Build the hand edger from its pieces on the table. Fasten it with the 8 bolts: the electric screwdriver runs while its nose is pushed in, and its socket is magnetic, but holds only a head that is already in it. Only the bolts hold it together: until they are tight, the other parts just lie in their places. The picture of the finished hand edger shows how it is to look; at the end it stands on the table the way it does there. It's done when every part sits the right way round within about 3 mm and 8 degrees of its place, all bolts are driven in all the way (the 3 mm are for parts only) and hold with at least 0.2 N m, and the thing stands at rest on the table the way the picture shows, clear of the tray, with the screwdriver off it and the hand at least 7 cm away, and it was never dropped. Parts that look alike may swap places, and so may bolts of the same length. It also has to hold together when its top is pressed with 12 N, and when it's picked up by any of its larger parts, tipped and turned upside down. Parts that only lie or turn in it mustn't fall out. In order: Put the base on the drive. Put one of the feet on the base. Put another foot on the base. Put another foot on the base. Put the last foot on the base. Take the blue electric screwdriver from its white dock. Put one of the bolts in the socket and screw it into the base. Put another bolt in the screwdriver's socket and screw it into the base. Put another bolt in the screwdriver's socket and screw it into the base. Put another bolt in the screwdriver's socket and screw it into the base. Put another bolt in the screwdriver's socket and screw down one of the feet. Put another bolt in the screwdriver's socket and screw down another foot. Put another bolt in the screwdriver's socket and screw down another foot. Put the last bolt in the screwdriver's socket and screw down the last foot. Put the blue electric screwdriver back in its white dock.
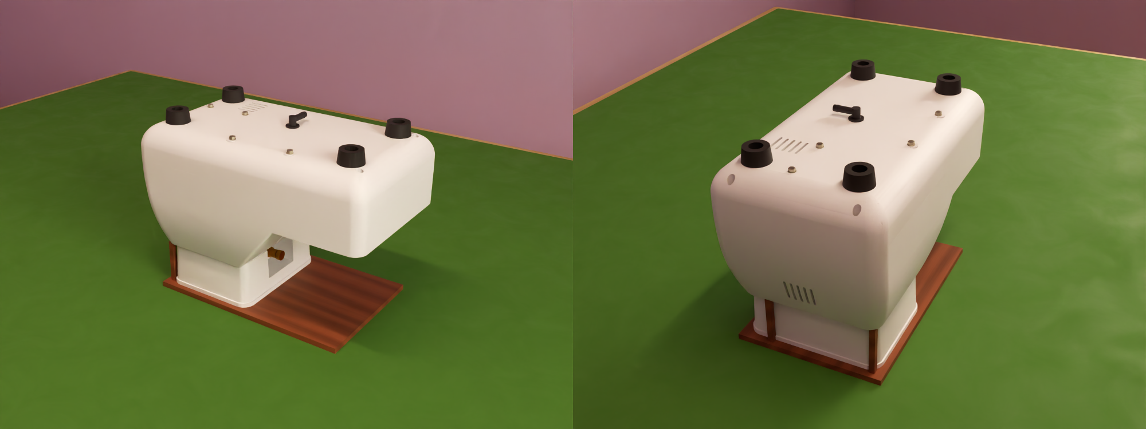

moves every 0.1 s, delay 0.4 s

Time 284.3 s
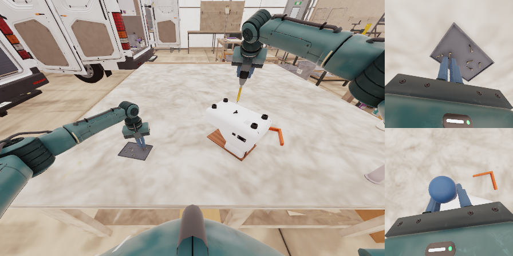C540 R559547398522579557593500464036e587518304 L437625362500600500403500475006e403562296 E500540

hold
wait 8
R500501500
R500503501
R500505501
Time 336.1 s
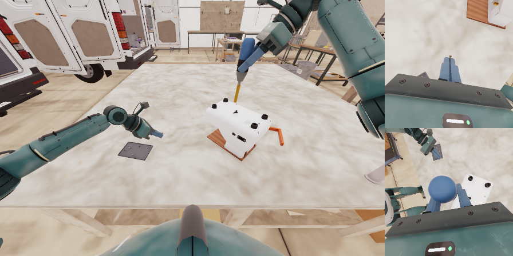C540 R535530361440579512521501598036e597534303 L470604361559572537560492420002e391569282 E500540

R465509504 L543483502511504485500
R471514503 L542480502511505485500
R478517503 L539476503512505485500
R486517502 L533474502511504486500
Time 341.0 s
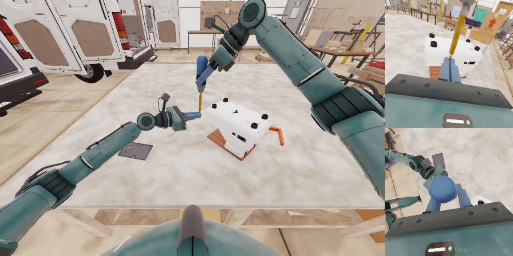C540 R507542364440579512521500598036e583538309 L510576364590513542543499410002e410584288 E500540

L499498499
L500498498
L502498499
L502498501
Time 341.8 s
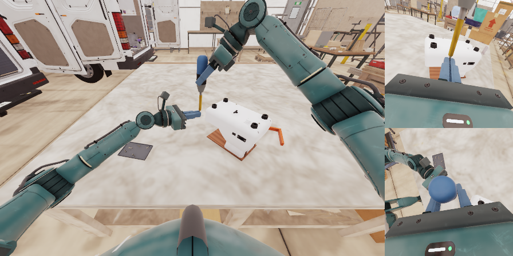C540 R507542364439579512521500598036e583537309 L510575364590514542543499410002e410583288 E500540

L500500499
hold
R500500500500500499500
hold
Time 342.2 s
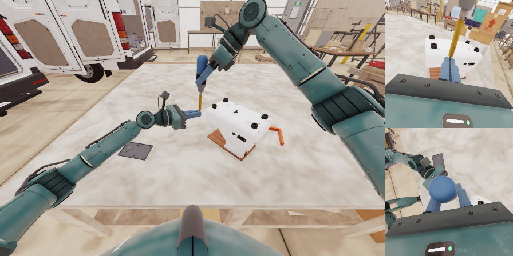C540 R507542364439578513521500598036e583538309 L510575364590513542542500409002e410584288 E500540

hold
hold
hold
hold
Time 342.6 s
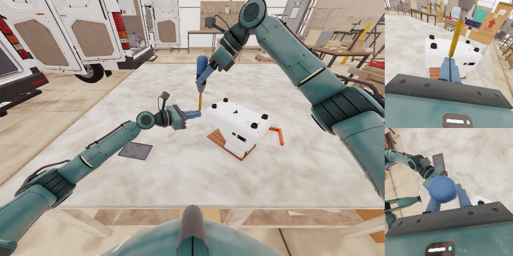C540 R507542364440579512521500598036e582537309 L510575364590513542543500410002e410584288 E500540

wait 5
R499499499500501500500
R499499500500507500500
R499499501500515500500
R500499501500519500500
R500499501500519500500
R500499501500519500500
R501499501500519501500
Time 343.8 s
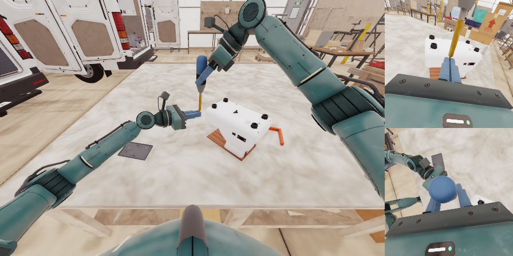C540 R507542365441579517528500596036e584538308 L510575364590513542543500410002e410584288 E500540

R501499501500519501500
R501498501500519501500
R500498500500519500500e500491499
R501498500500519500500
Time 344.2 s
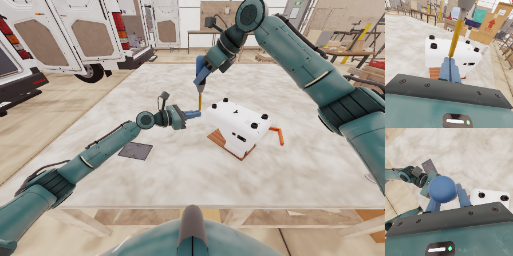C540 R507542365449579533554500584036e587537307 L510575364590512542543500410002e410584288 E500540

R501498500500519501500
R502498500500519501500
R502498500499519500500
R502499500499519500500
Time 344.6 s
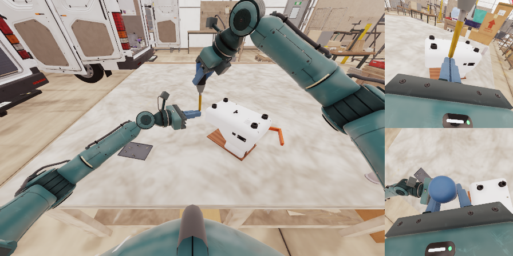C540 R507542366460579547576499565036e587534307 L510574364590512542543500409001e410584288 E500540

R501499500500519500500
R501498500500519500500
R501498500500512501500
hold
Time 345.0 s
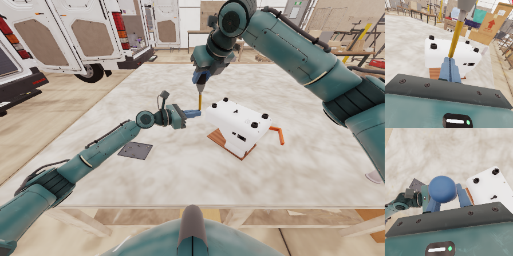C540 R508541366475579556591500542036e584531308 L510574364590512542542500409002e410584288 E500540

R501498499
R500497499499500500500
hold
R499497499500500500500
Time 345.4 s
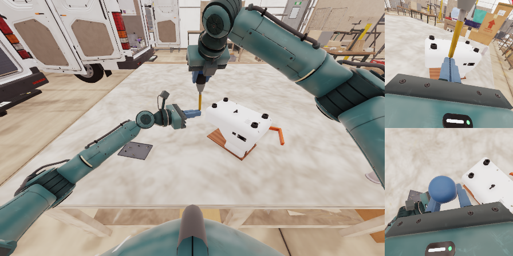C540 R509541367487579560598500521036e580529309 L510574364590512542543500410002e410584288 E500540

hold
hold
hold
hold
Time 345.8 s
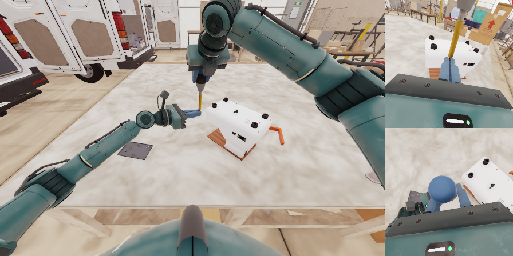C540 R509541367487579560598500521036e580529309 L510574364590512542543500410002e410584288 E500540

hold
hold
hold
hold
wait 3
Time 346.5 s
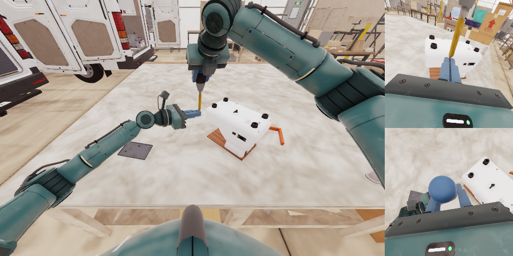C540 R509541367487579560598500521036e580529309 L510575364590512542543500410002e410584288 E500540

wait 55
L499501499
L499500499
L499498499
hold
L501499499
L501499500
L500499501
L499499501
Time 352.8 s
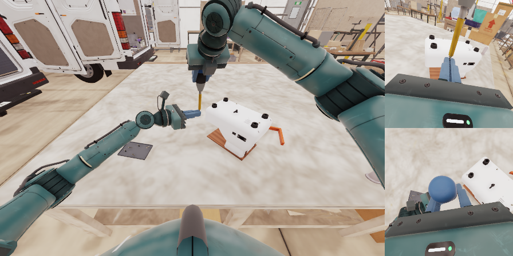C540 R509541367487579560598500521036e580529309 L510574364590512542543500410002e409583288 E500540

L498499500
L499499498
L500500498
hold
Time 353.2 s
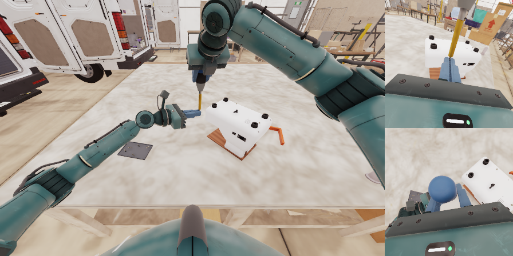C540 R509541367487579560598500521036e580529309 L510574364590512542543500410002e409583288 E500540

hold
L500500500
hold
hold
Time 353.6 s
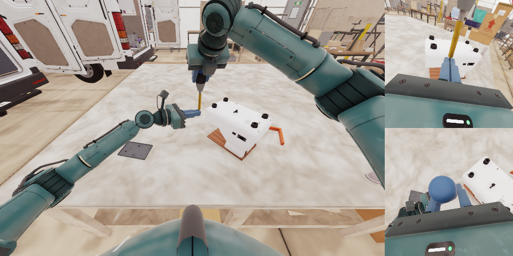C540 R509541367487579559598501521036e580529309 L510574363590512542543500410002e409583288 E500540

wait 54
L500501500
hold
hold
hold
hold
hold
hold
hold
hold
hold
hold
hold
L500501500500500501515
L500501500500500501510
hold
hold
hold
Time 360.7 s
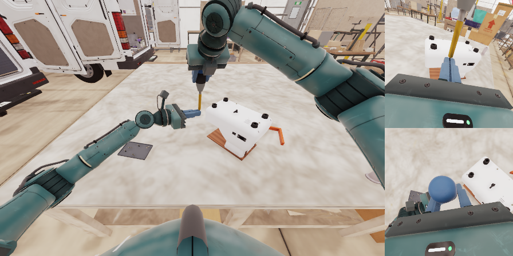C540 R509541367487579560598500521036e580529309 L510574364590513542543500410002e409583288 E500540

hold
hold
hold
hold
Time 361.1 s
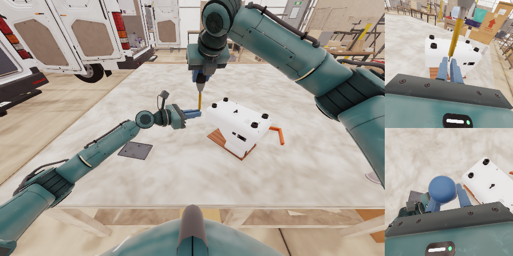C540 R509541367487579560598500521036e580529309 L510574364590513542543500410012e409583288 E500540

hold
hold
hold
hold
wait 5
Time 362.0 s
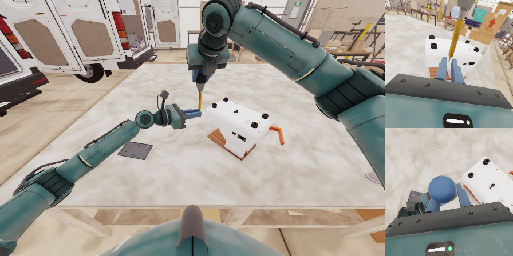C540 R509541367487579560598500521036e580529309 L510574364590513542543500410012e409583288 E500540

hold
hold
hold
hold
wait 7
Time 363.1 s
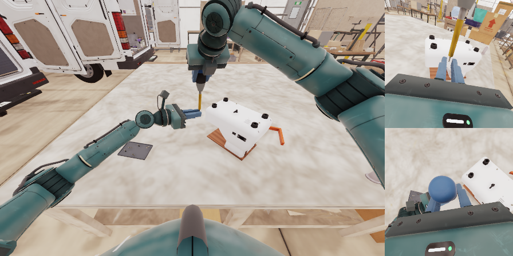C540 R509541367487579560598500521036e580529309 L510574364590513542543500410012e409583288 E500540

hold
hold
hold
hold
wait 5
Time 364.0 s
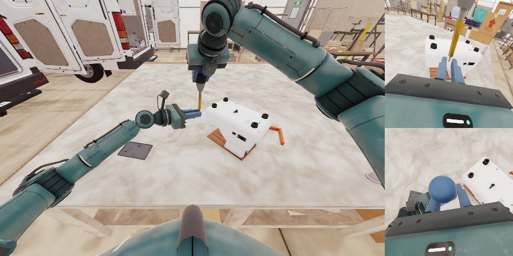C540 R509541367487579560598500521036e580529309 L510574364590513542543500410012e409583288 E500540

hold
hold
hold
hold
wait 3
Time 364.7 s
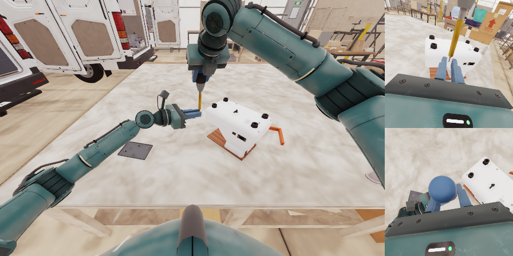C540 R509541367487579560598500521036e580529309 L510574364590513542543500410012e409583288 E500540

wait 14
R500497499 L498500499
R500494499 L496499498
R502486500 L491498496503499501503
R506477502 L487498495507497504500
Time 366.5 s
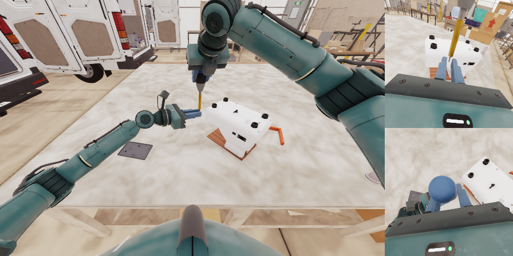C540 R509541367487579560598500521036e580529309 L510574364590513542543500410012e409583288 E500540

R514472504 L484499496510495506500e482491492
R525472506 L484499497513495508495
R536477510 L484499497516495509500
R543485513e524496491 L485500497516495509500
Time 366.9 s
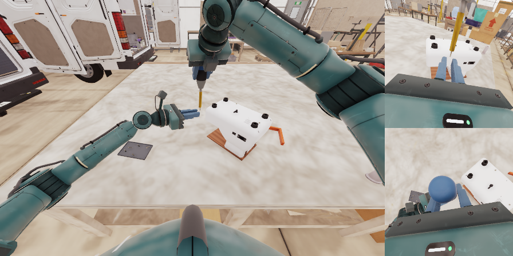C540 R510536367487579560598500521036e579526308 L506574362588513545544506411015e406583286 E500540

R547493515 L485500498516495509500
R549499515 L484500499517495509500
R548504514 L484501498517496509500
R548507515 L484500498517497509500
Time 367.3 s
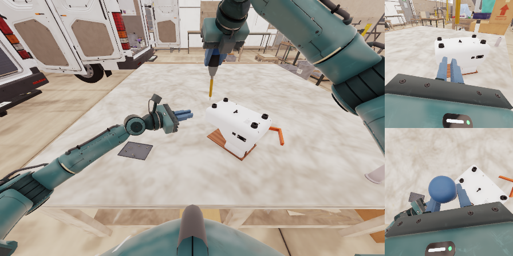C540 R523527371487579560598500521036e586523306 L500574361583513554549530418010e399581282 E500540

R547512515 L485500499517498509500
R546516515e523511488 L485500500517498509500
R543520514 L485500500517498509500
R537521512 L486501500517499509500
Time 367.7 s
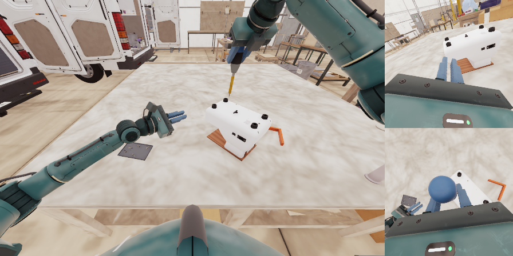C540 R544529378487579560598500521036e597527301 L493575360578510562548555432010e395582277 E500540

R529522509 L486502500517500509500
R521522505 L485501500517500509500
R513520502 L485501499517501509500
R506515501 L485502500517502509500
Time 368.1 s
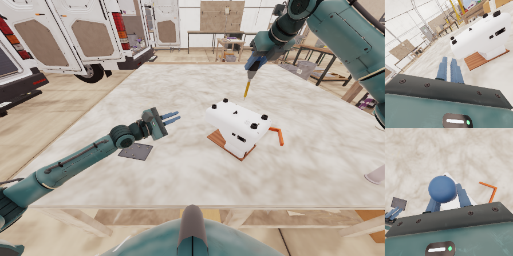C540 R562538384487579560598500521036e605533297 L486576360575504566540577450010e391580273 E500540

R502510500 L485503500517502510500
R500505500 L486503500516502510500e491486499
R500502499e501500499 L487502500516503510500
L486502500516504510500
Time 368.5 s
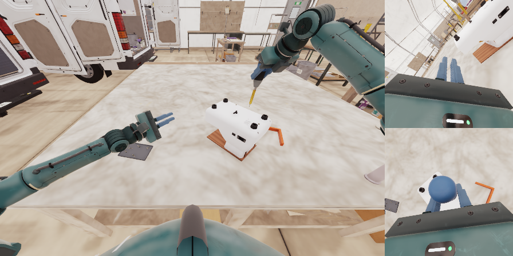C540 R569547386487579560598500521036e609538295 L479577360576497564526593474010e385572272 E500540

L485502500516504510500
L486503499516504510500
R499499500 L486504499515504511500
L487505500515505511500
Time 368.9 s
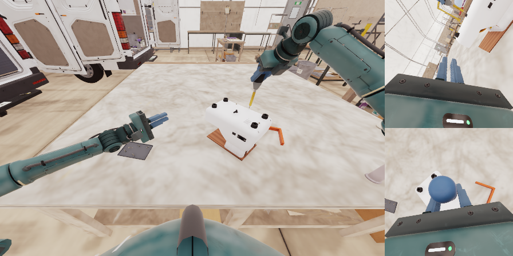C540 R569547386487579560598500521036e610537294 L474576360579494561513599493010e382565272 E500540

L487505500515506511500
L488505500515506511500
L488505499514506511500
L487506499513507512500
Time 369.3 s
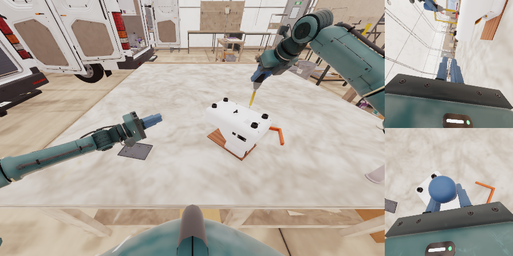C540 R569547386487579560598500521036e609537294 L468578360584494554497599516010e380561272 E500540

L486506500513507512500
L487507500513508512500
L488507500513508512500
L487507501513508513500
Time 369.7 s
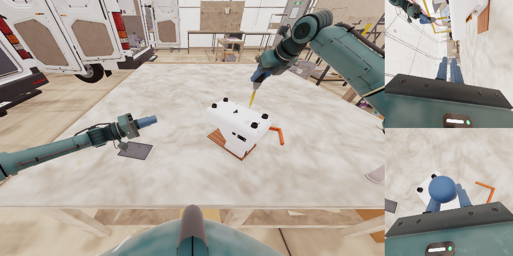C540 R569547386487579560598500521036e609537294 L463581360589498545483591537010e380558272 E500540

L487508500512508513500
L487508500511508514500
L487508500510508514500
L487508501510509514500
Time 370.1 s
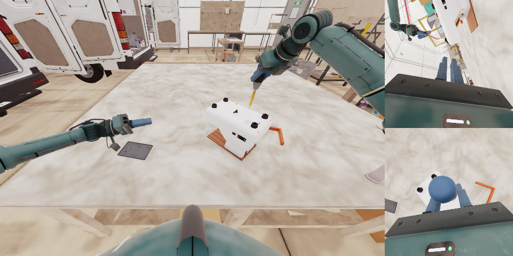C540 R569547386487579560598500521036e609537294 L457584360594507534473578556010e381555274 E500540

L487509501510509514500
L486509500510509514500
L486511500509509515500
L486510501508509515500
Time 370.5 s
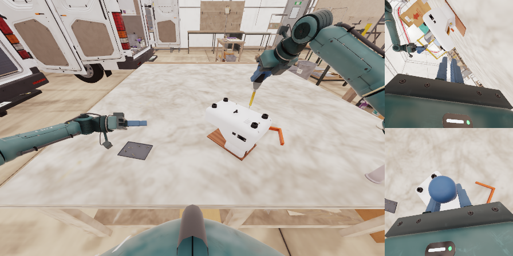C540 R569547386487579560598500521036e609537294 L451587360594522525467562571010e382552277 E500540

L486511501507509515500
L486511502507509516500
L487511502507509516500
L487512501507508516500
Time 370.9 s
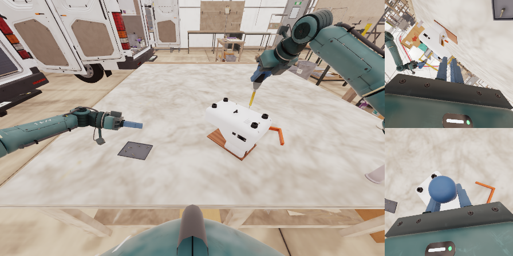C540 R569547386487579560598500521036e609537294 L445591361591539516466544583010e383550280 E500540

L487513501506508517500
L486513501505509517500
L486513501504508517500
L486513500504508517500
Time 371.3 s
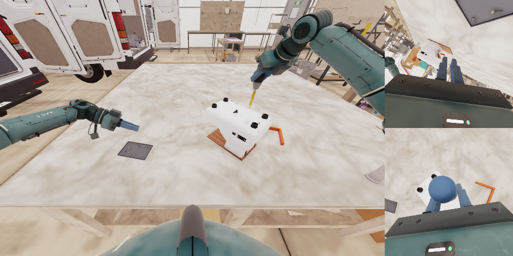C540 R569547386487579560598500521036e609537294 L439596361581558510469527591010e385547283 E500540

L487513501504508517500
L488513501503507518500
L488513501502507518500
L488513501502507518500
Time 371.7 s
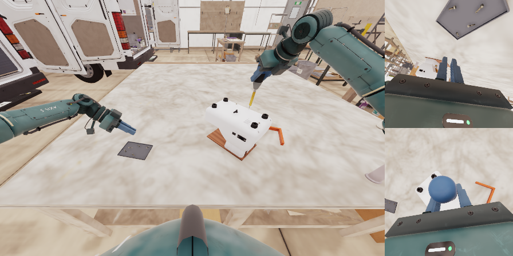C540 R569547386487579560598500521036e609537294 L433602362565576505476514596010e388543286 E500540

L488514502502507518500
L489516501501506519500
L490516501501506519500e512490511
L491515501500505519500
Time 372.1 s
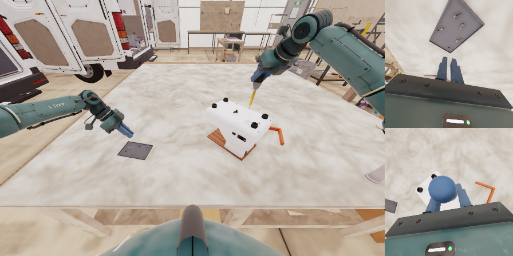C540 R569547386487579560598500521036e609537294 L428608362540592502485504599010e390540289 E500540

L492515501500505518500
L494517500500504515500
L496518500500502510500
L498518500500501506500
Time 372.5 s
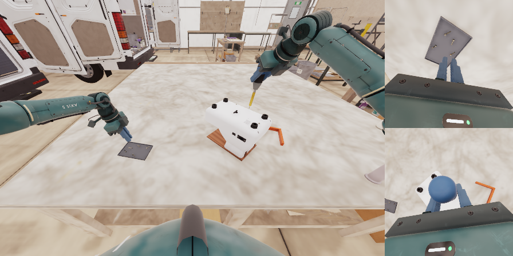C540 R569548386487579560598500521036e610538294 L424615363517599501492501600010e396538293 E500540

L499515500
L500510499
L500505499
hold
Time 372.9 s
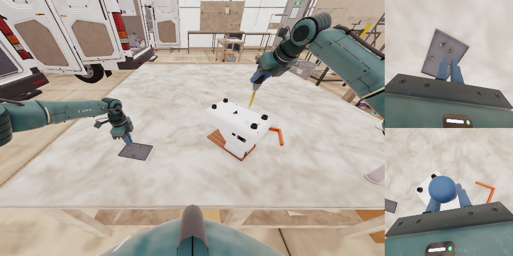C540 R569548386487579560598500521036e610538294 L422623363501600500496500600010e400539297 E500540

L500500500
hold
hold
hold
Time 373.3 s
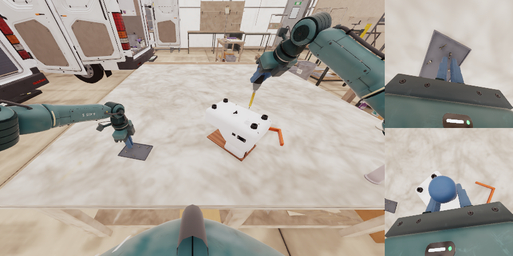C540 R569548386487579560598500521036e610538294 L422626363500600500496500600010e400540297 E500540

hold
hold
hold
hold
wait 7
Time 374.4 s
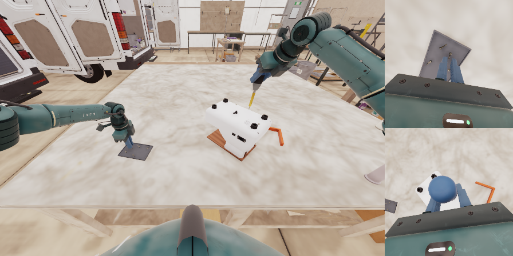C540 R569548386487579560598500521036e610538294 L422625363500600500496500600010e400540297 E500540

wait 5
R500500500
R500502500
R501503500
R501503499
R500502499
R500501499
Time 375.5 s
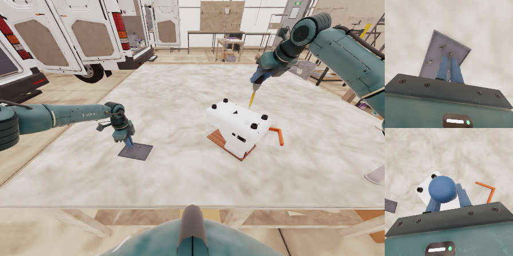C540 R569549386487579560598500521036e610538294 L422625363500600500496500600010e400540297 E500540

hold
R501501499
hold
hold
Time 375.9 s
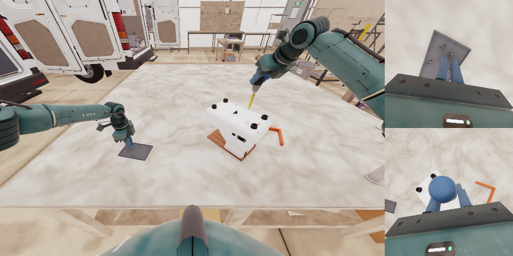C540 R569550386487579560598500521036e610539294 L422625363500600500496500600010e400540297 E500540

hold
hold
hold
hold
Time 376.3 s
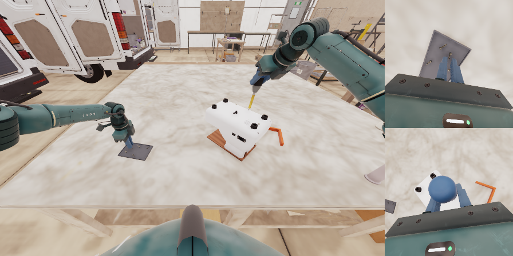C540 R569551386487579560598501521036e610539294 L422626363500600500496500600010e400540297 E500540

hold
R500500500
R499503500
R499505500
R500505499
R500505499
R500506499
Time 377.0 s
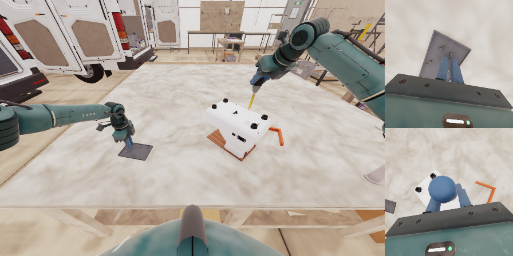C540 R569551386487579560598501521036e610539294 L422625363500600500496500600010e400540297 E500540

R500507500
hold
R500506500
R500507500
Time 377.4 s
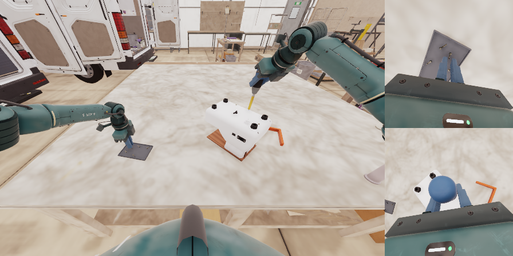C540 R569553386487578561598500521036e611541293 L422625363500600500496500600010e400540298 E500540

hold
hold
hold
hold
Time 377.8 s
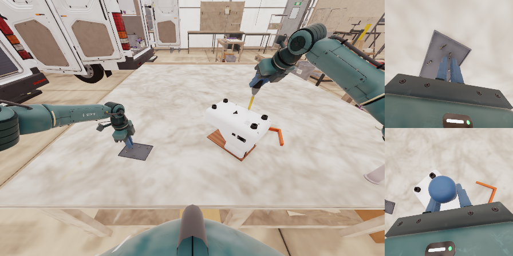C540 R569553386487578561598500521036e611541293 L422625363500600500496500600010e400540298 E500540

hold
Re492520506
R500506500 Le501499501
R500507501
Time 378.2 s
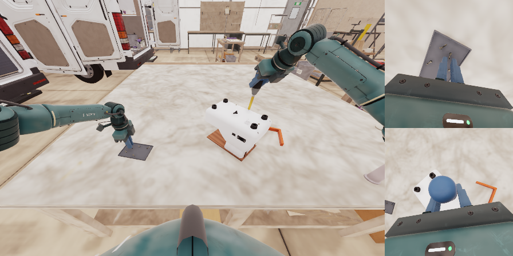C540 R569553386487578561598500521036e611541293 L422625363500600500496500600010e400540298 E500540

hold
hold
R500507500
hold
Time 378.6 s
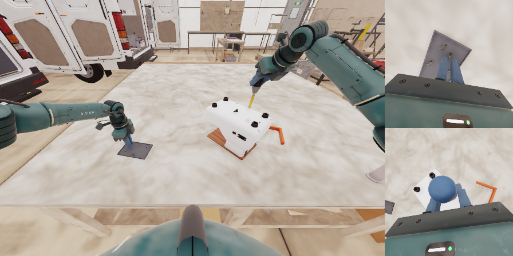C540 R569552386487578561598500521036e610543294 L422624363500600500496500600010e401538297 E500540

hold
hold
R500507501
hold
